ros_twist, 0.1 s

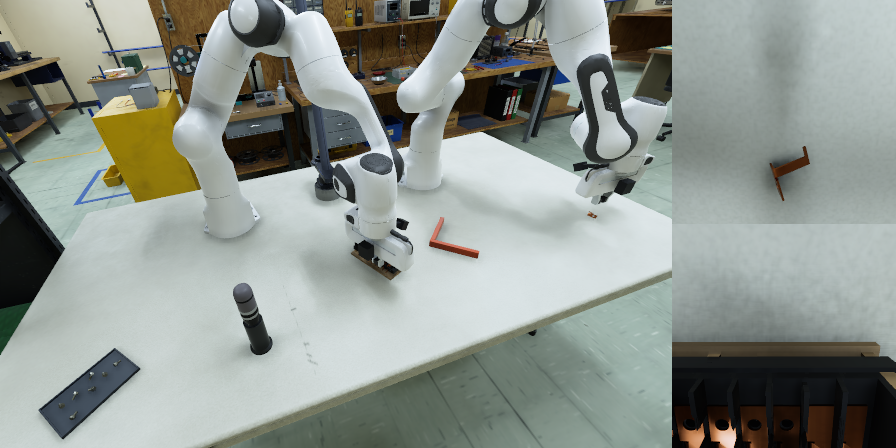R 444 1 800, -2 3 -100, 92 40 0, 0. L 474 708 821, 0 0 -100, 0 100 0, 14. Camera 993 -253 1360, -78 21 -59, 31 95 -7

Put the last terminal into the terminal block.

right_twist: {linear: {x: 0.014, y: -0.033, z: 0.029}, angular: {x: 0.00, y: 0.00, z: 0.00}}
right_gripper: {position: 0.000}
left_twist: {linear: {x: 0.000, y: 0.000, z: 0.000}, angular: {x: 0.00, y: 0.00, z: 0.00}}
left_gripper: {position: 0.014}
